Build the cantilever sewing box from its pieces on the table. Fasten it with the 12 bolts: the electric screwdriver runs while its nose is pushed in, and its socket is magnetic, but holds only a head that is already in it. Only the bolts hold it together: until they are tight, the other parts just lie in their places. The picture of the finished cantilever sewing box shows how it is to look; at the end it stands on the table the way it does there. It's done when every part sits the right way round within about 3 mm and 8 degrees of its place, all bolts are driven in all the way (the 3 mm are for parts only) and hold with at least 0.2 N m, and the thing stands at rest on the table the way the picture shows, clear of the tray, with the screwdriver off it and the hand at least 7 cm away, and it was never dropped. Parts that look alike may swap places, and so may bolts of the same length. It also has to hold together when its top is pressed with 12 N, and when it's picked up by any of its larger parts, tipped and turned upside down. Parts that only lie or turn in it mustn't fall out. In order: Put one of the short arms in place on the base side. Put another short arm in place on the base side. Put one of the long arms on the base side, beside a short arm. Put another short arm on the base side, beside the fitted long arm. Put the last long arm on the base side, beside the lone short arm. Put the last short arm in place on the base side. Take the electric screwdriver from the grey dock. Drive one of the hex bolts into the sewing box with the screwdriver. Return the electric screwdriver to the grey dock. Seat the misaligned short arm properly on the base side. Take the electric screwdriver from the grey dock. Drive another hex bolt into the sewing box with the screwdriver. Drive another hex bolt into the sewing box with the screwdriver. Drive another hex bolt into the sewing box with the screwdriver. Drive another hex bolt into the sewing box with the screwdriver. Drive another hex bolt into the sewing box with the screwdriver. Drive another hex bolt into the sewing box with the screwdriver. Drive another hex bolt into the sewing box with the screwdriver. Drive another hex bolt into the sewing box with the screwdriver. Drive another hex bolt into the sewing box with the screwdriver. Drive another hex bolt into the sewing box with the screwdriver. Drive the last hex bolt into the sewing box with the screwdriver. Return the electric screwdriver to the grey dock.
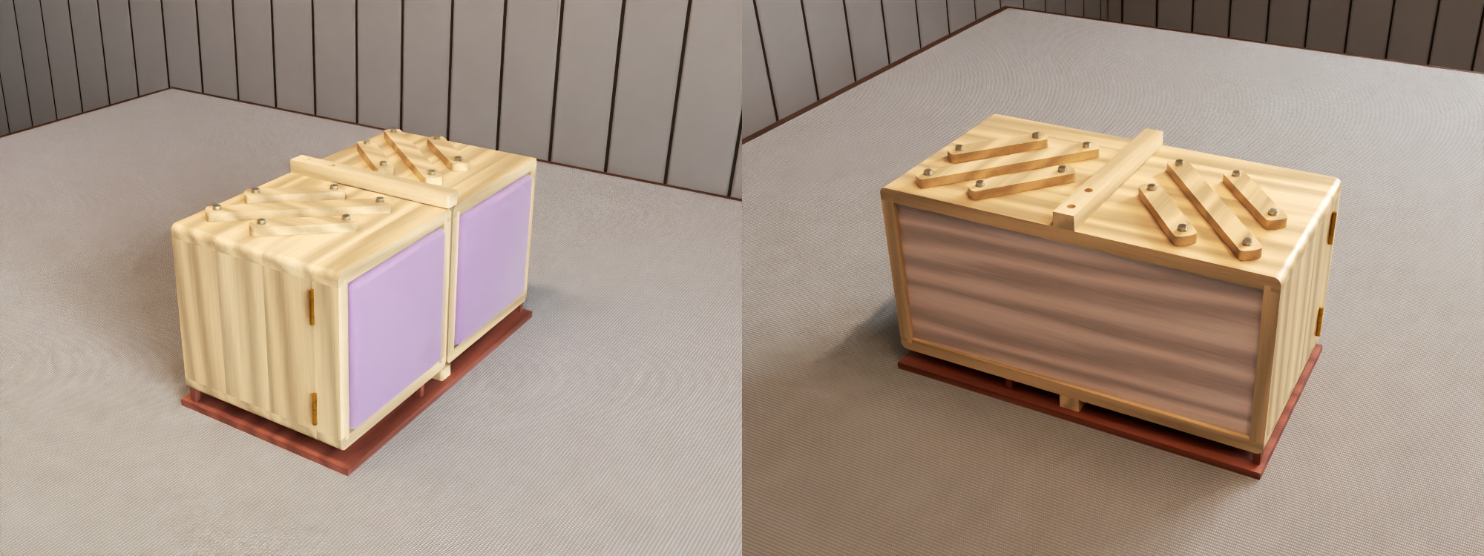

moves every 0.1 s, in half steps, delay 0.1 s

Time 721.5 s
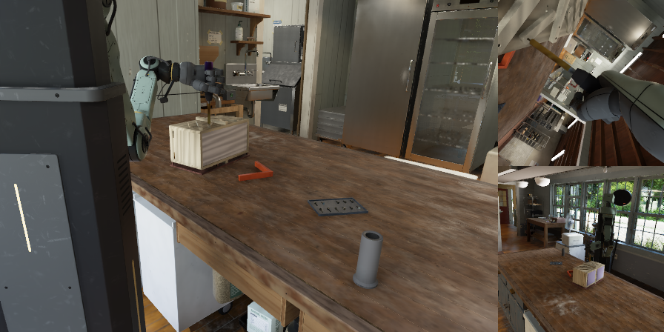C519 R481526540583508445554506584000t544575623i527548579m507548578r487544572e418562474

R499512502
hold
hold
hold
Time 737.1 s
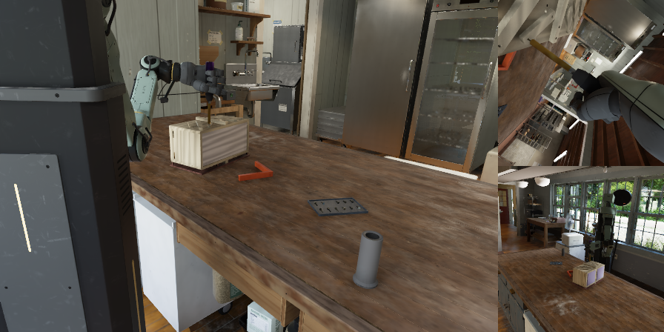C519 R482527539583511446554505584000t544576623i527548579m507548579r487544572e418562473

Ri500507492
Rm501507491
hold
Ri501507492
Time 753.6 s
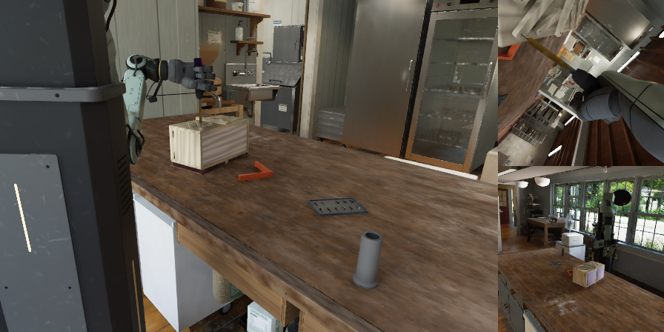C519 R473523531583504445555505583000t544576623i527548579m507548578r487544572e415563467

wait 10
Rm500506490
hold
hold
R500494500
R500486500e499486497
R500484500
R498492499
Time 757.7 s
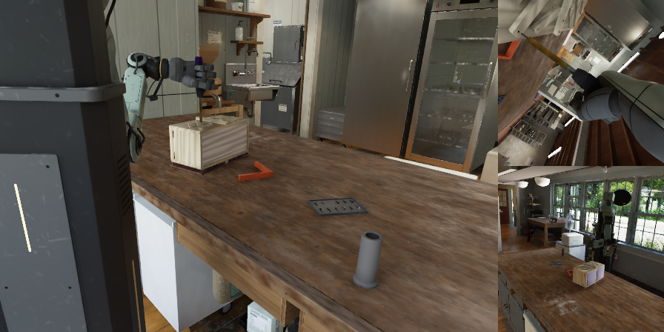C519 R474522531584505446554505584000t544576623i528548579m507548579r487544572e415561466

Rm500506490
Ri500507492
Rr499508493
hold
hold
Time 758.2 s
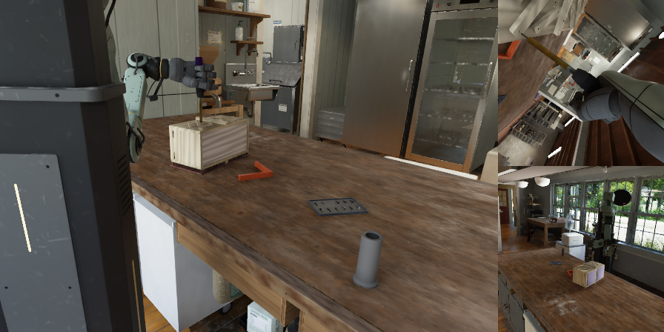C519 R474522531584505446554505584000t544576623i527548579m507548578r487544572e415561466

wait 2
Rr499508494
hold
R502500501
Rm500507491
hold
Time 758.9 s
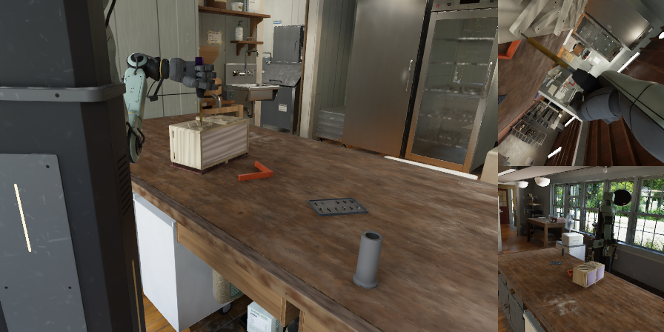C519 R474522531584505446554505584000t544576623i527548579m507548578r487544572e415561466

R500498500
hold
Rr498508494
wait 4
Rr500509494
hold
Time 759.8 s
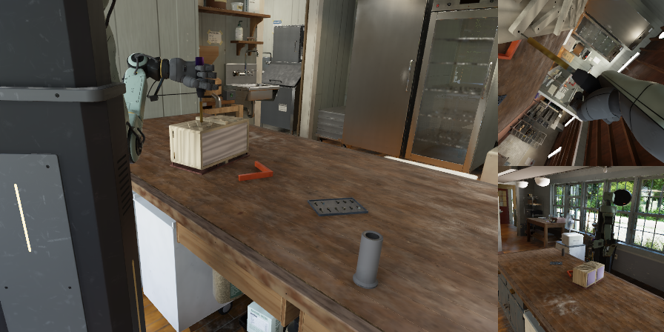C519 R474522531584505446554505584000t544576623i527548579m507548578r486544572e415561466

hold
hold
Rr499508493
hold
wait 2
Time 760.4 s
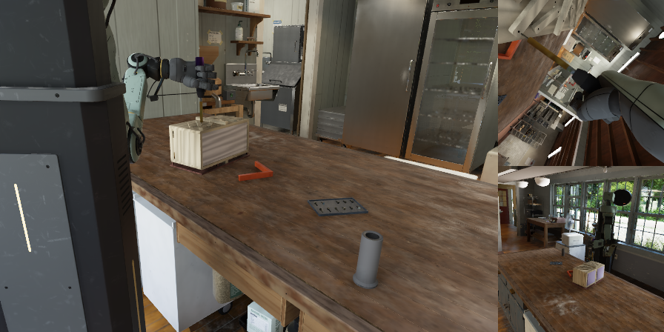C519 R474522531584505446554505584000t544576623i527548579m507548579r487544572e415561466

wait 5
Ri501507493
R498500499
hold
R498500499m501506491
hold
Ri501507492
hold
hold
hold
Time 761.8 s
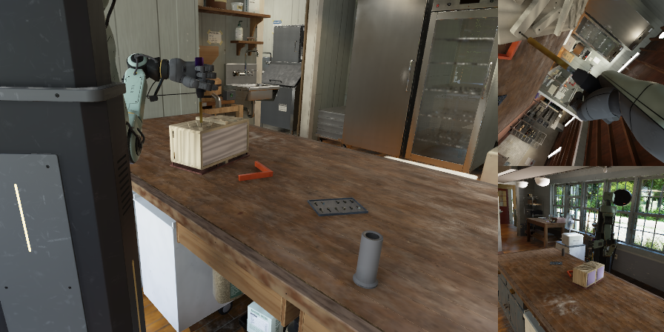C519 R474522531584505446554505584000t544576623i527549579m507548579r487544572e415561466

hold
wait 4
R500504500
R500508500
R498506499
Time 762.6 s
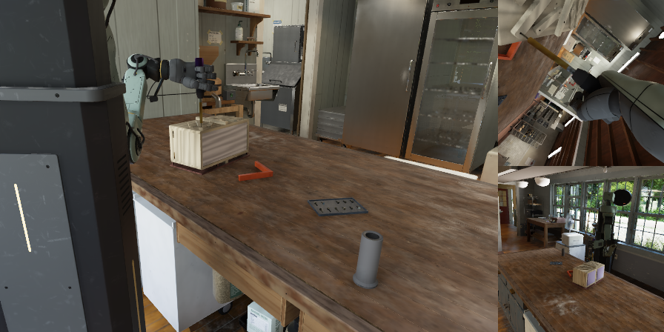C519 R474523531584505446554505584000t544576623i527549579m507548579r487544572e415561466

hold
hold
Rm500506490
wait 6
Rr499509494
Rm500507491
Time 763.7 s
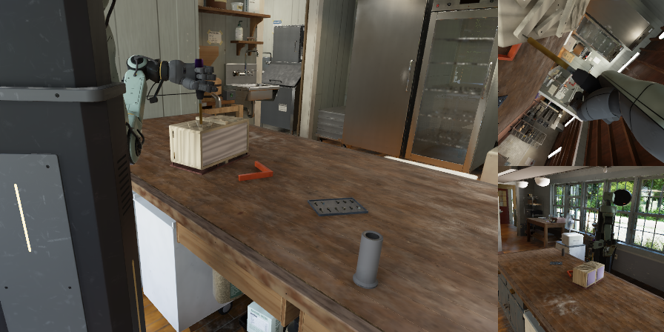C519 R474523531584505446554505584000t544576623i527548579m507548578r487544572e415562465

Ri500507492
hold
hold
R501500498
R501502498
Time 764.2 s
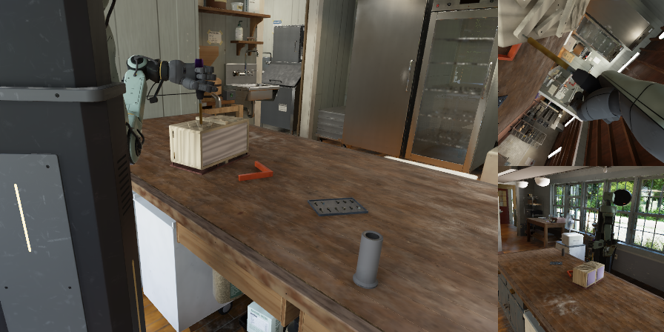C519 R474523531584505446554505584000t544576623i526549579m507548579r487544572e415562465

hold
hold
Ri501506491
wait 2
Rr499508493
hold
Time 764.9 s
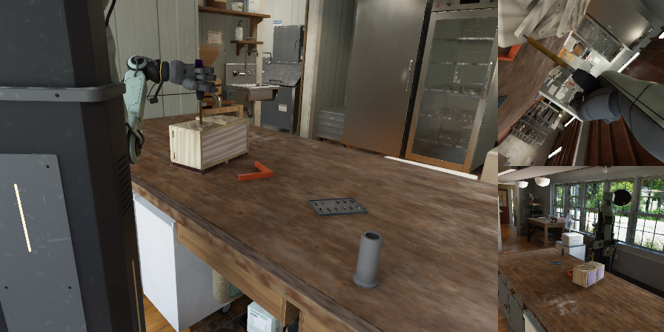C519 R474524531584505445554505584000t544576623i527548579m507548579r487544572e415562465

Ri501507492
hold
hold
hold
Rm501506490
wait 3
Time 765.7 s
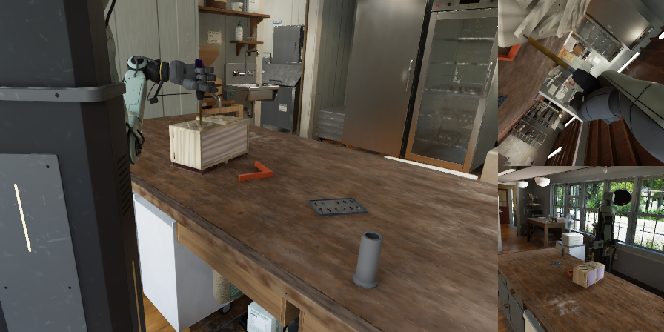C519 R474524531584505445554505584000t544576623i527548579m507548578r487544572e415562465

hold
hold
hold
Rm500507491
hold
hold
hold
Rr499509494
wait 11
Ri501507493
hold
Rr500508493
hold
hold
R500500500
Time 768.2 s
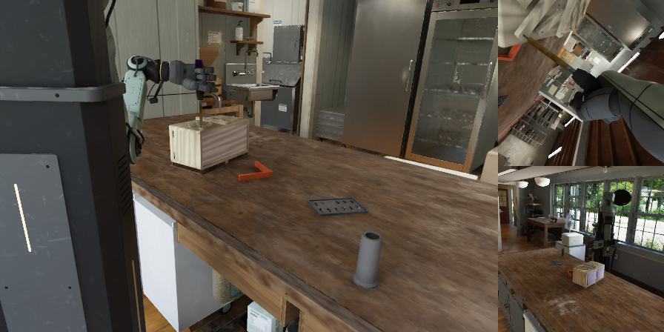C519 R474524531584505446554505584000t544576623i527549579m507548578r487544572e415562465

R500502500502500501500i501507492
R499504497
R499506497
R501506498r499508494
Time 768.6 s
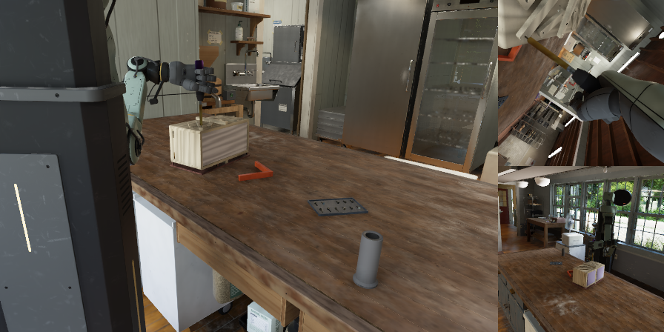C519 R474525531584505446554505584000t544576623i527549579m507548578r487544572e415562465

R504508498
R504510498
R503508499
R503508499
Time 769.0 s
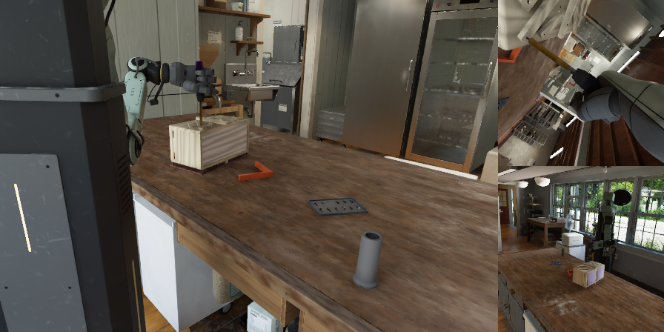C519 R475526530584507446554504584000t544576623i527548579m507548579r487544572e415562464

hold
R500508500
hold
R500508500
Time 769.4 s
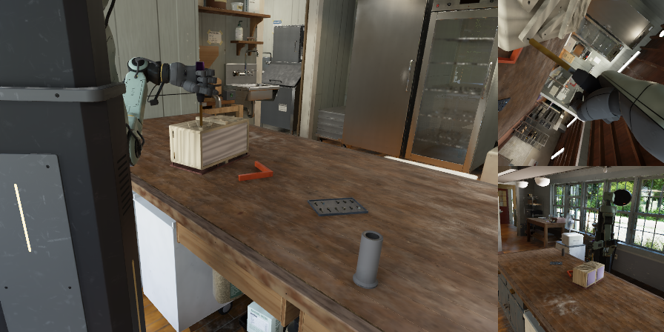C519 R475526530584507446554504584000t544576623i527548579m507548579r487544572e416562464

hold
Rr499508493
hold
R499508502
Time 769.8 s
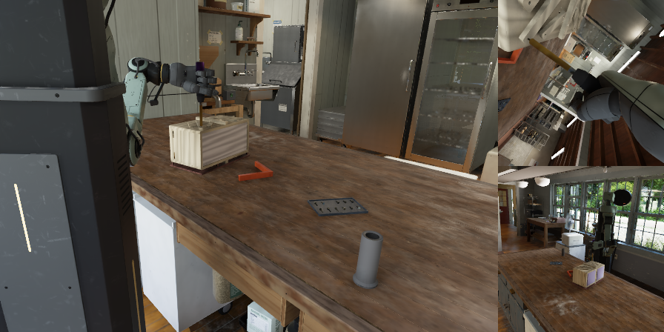C519 R475526530584508446554504584000t544576623i527548579m507548578r487544572e416562464

hold
hold
R502508501
hold
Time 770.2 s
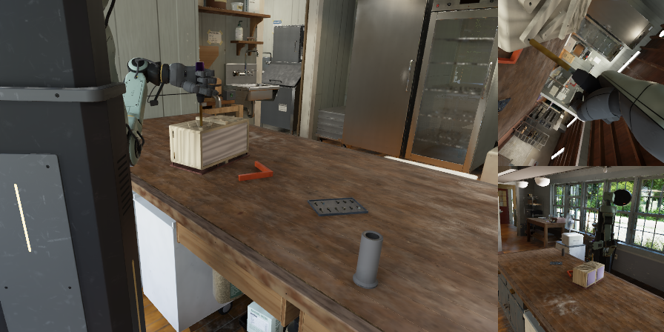C519 R475527530584507446554504584000t544576623i527548579m507548578r487544572e416563464

Rm501507491
hold
Rr499509494
hold
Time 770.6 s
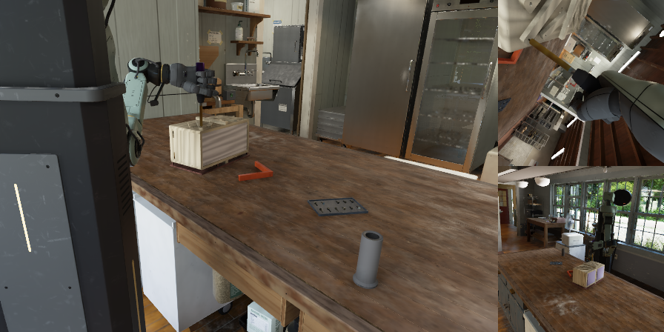C519 R475527530584508446554504584000t544576623i527548579m507548578r487544572e416563464

R500508500
hold
hold
R502508501
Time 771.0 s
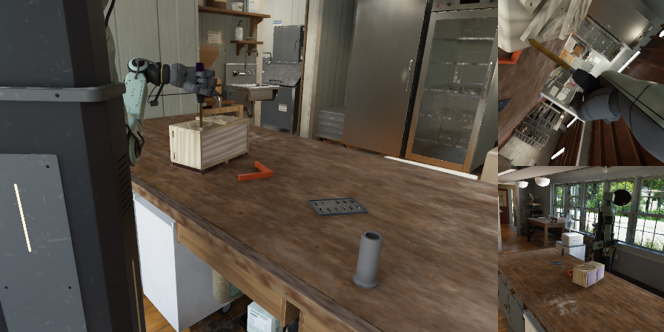C519 R475527530584508446554504584000t544576623i527549579m507548579r487544572e416563463

hold
hold
R500508500i500507492m500506490
hold
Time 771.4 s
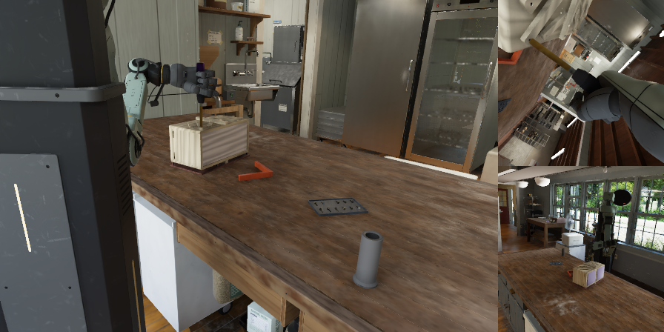C519 R475527530584508446554504584000t544576623i527549579m507548579r487544572e416563463

Rr499508493
hold
hold
R500508500
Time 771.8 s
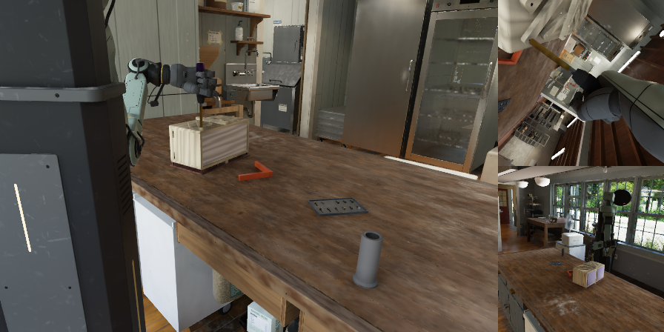C519 R475527530584508446554504584000t544576623i526549579m507548578r487544572e416563463

Ri501507492
hold
R502508501
hold
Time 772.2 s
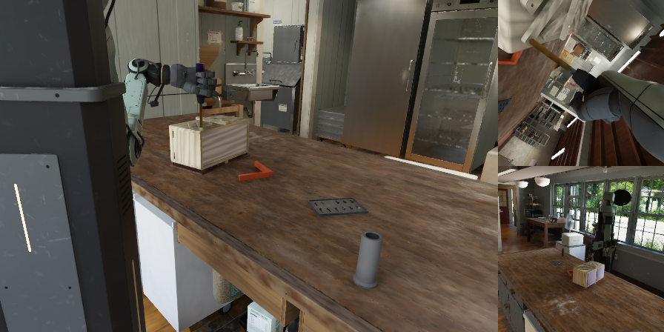C519 R475527530584508446554504584000t544576623i527549579m507548578r487544572e416563463

hold
R501506498i502506492
hold
hold
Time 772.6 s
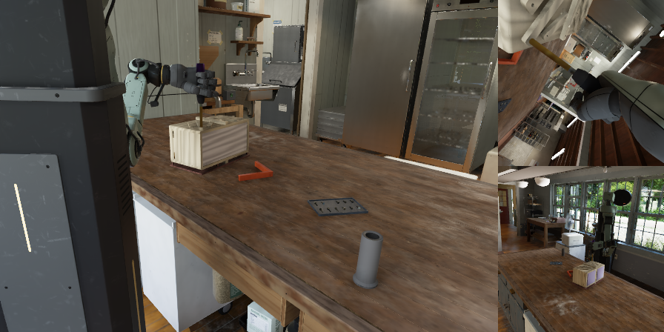C519 R475528530584508446554504584000t544576623i527548579m507548578r487544572e416563463

R500508500
hold
Ri501507492m501507491
hold
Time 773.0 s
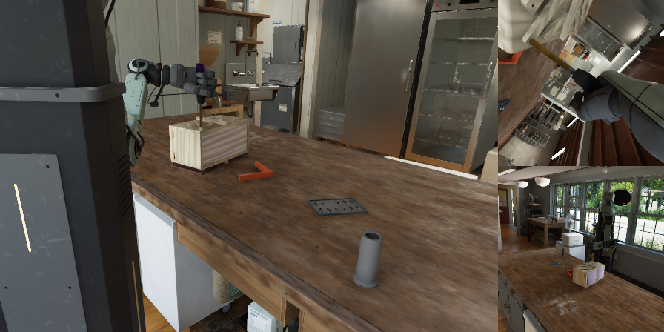C519 R475528530584508446554504584000t544576623i527548579m507548578r487544572e416563463

hold
hold
hold
Ri500507492
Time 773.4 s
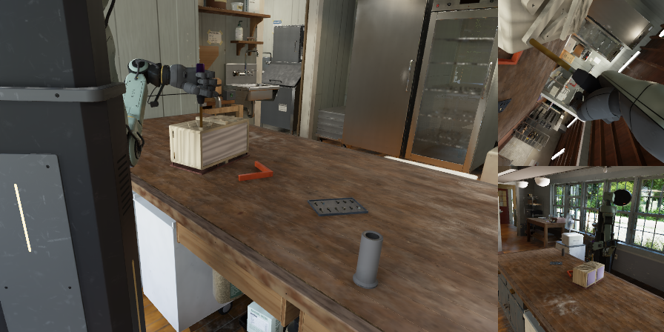C519 R475528530584508446554504584000t544576623i527548579m507548579r487544572e416563463

hold
hold
Rr500508493
Rm500506490
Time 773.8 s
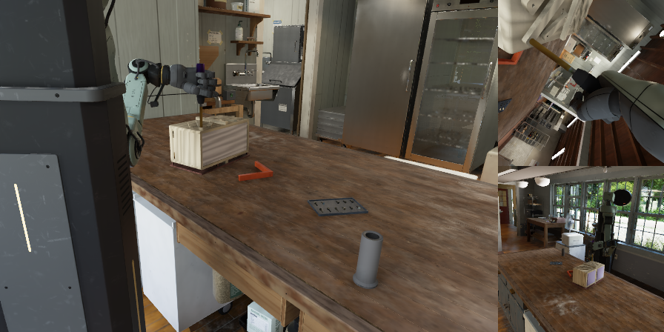C519 R475528530584508446554504584000t544576623i527549579m507548579r487544572e416563463

hold
hold
hold
hold
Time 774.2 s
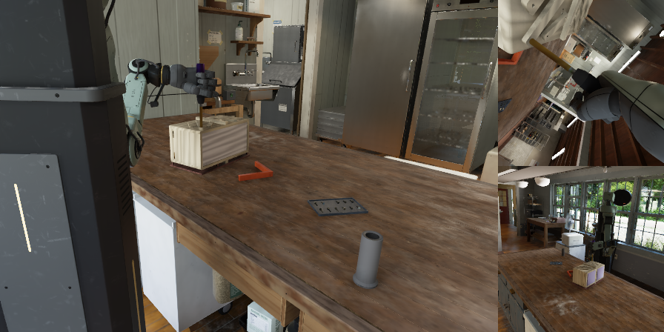C519 R475528530584508446554504584000t544576623i527549579m507548579r487544572e416563463

Ri501507492
hold
hold
hold
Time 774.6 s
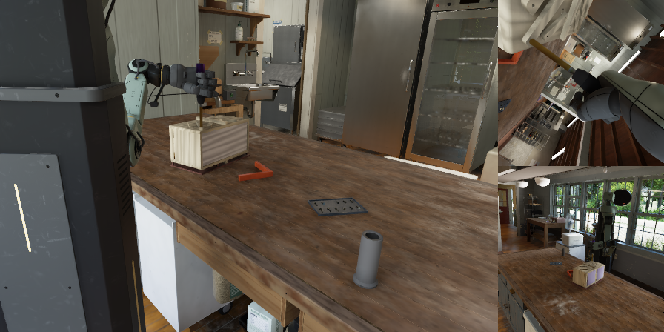C519 R475528530584508446554504584000t544576623i527549579m507548579r487544572e416563463

hold
hold
hold
hold
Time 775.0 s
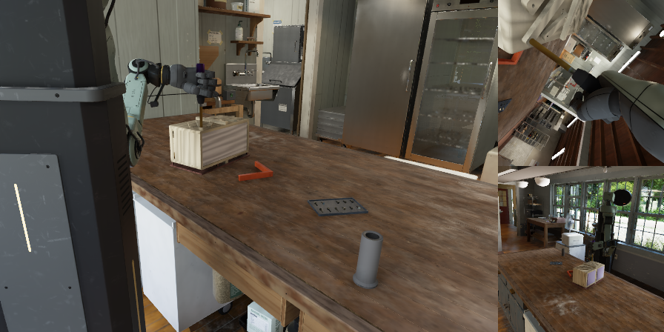C519 R475528530584508446554504584000t544576623i527549579m507548579r487544572e416563463

hold
Rr499508494
hold
hold
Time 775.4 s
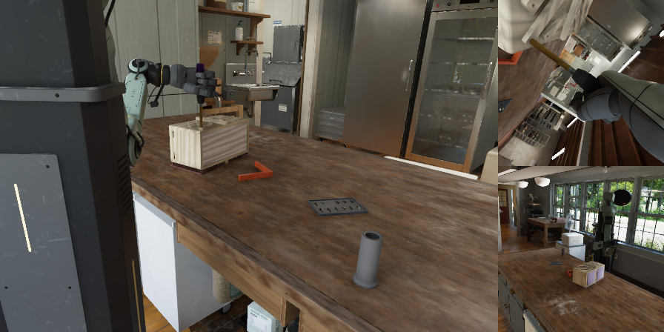C519 R475528530584508446554504584000t544576623i527549579m507548579r487544572e416563463

hold
Rr499508493
R502502501
R502496501
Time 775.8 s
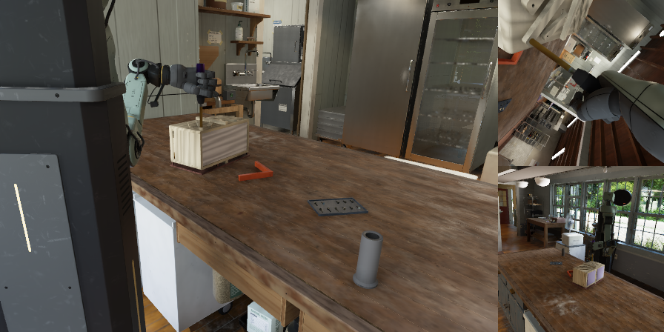C519 R475528530584508446554504584000t544576623i527549579m507548579r487544572e416563463

R499488502
R495478504
R495474504i501507492
hold
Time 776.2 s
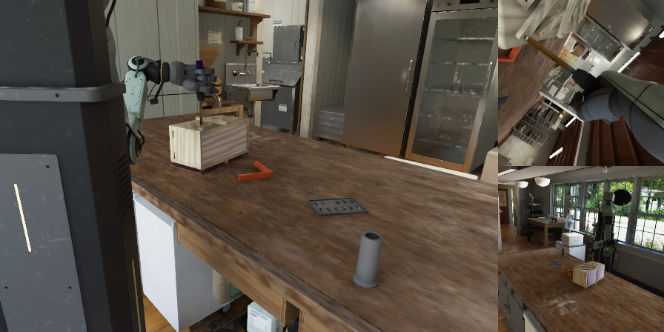C519 R474524531584506446554505584000t544576623i527548579m507548579r487544572e415562465

hold
R500500500
hold
hold
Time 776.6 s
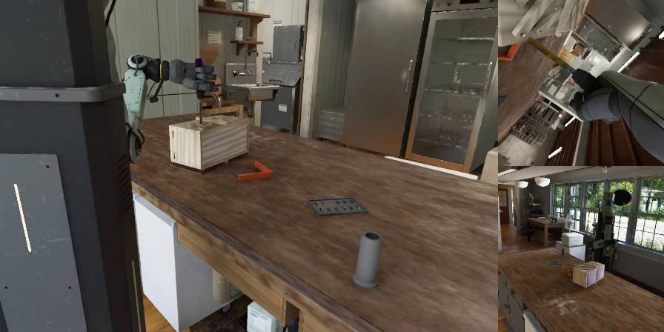C519 R474523531584505446554505584000t544576623i527548579m507548579r487544572e415562465

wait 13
Rm501506489
hold
hold
hold
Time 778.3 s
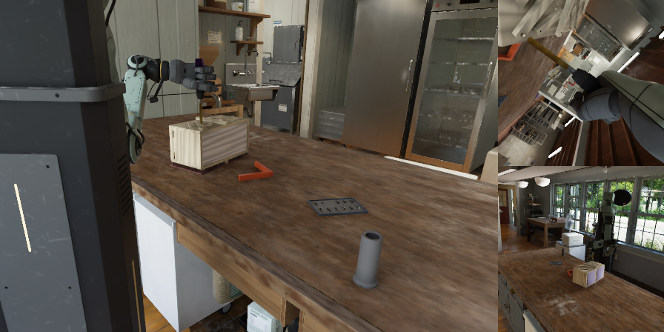C519 R474523531584505446554505584000t544576623i527548579m507548578r487544572e415562465

Rm500506490
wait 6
Rm500507491
hold
hold
Rr500508494
hold
hold
hold
hold
hold
R501498498r499508493
R514484485498502503500
R533468469494502506500
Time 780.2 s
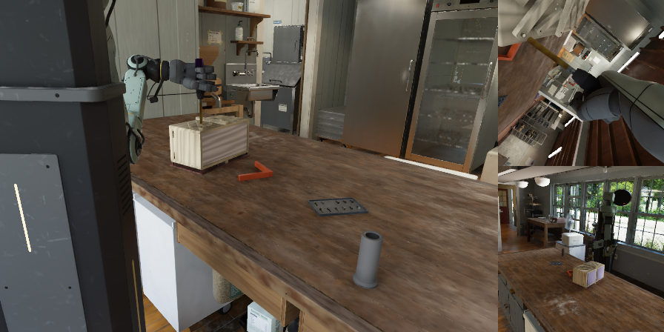C519 R474523531584505446554505584000t544576623i527548579m507548579r487544572e415562465

R551466452490500508500
R564474439489500510500
R568486432489500510500
R568494429489500510500
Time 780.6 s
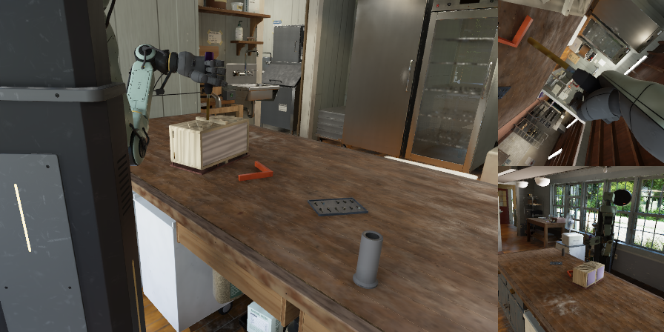C519 R485517521583505444555514583000t544576623i527548579m507548579r487544572e420562464

R566500428489500510500
R567502426492500509500
R567504424495500508500
R563506422496500510500
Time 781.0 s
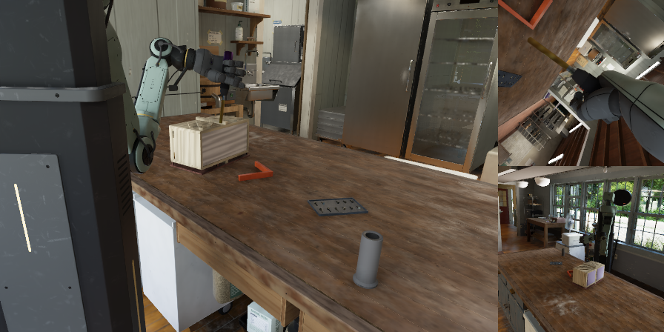C519 R500517505582506444553524581000t544576623i527548579m507548579r487544572e426565457

R561508420496502510500
R561510420497502508500m501506490
R560512419499500506500
R558514418500500507500
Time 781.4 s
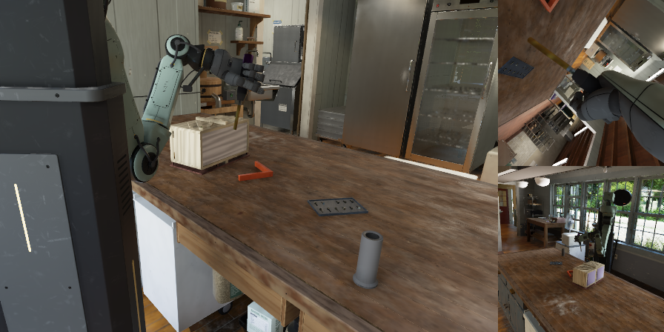C519 R514519487581510443552531580000t544576623i527549579m507548579r487544572e431567448

R556514417
R554514418502502504500
R554512418502502504500m500507491
R554514418502502504500r499508493
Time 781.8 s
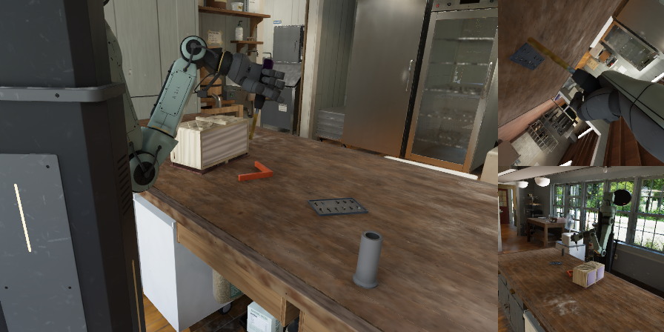C519 R527523469581512442552532579000t544576623i527549578m507548578r487544572e432569439

R554512418503502502500
R552512417504502500500
R550512416504502500500
R550512413506504499500
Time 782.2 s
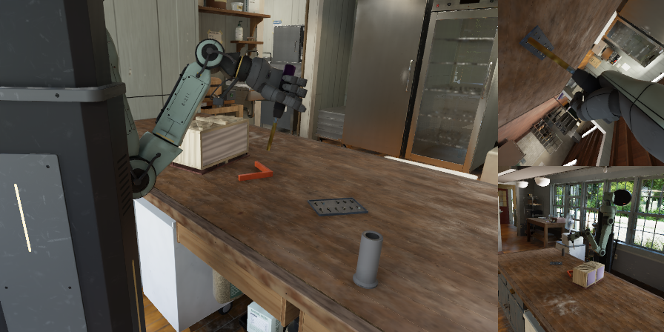C519 R539526450579515441553532579000t544576623i527549578m507548578r487545572e433570432

R550512413507504497500
R548514412507504497500
R544514410507506497500
R543512409506506494500
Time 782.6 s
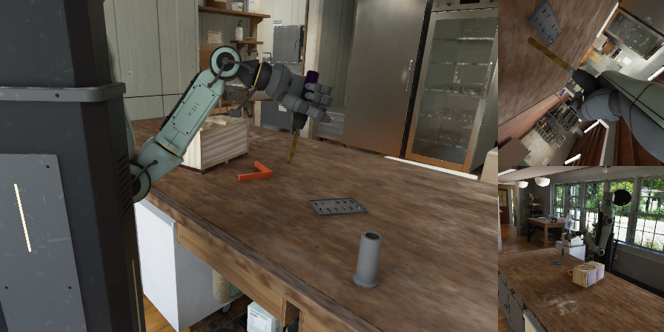C519 R550529430578515439556527578000t544576623i527549578m507548578r487545572e434570426

R542512411506506494500
R539512411506508494500
R539510411505508492500
R537510410506510490500
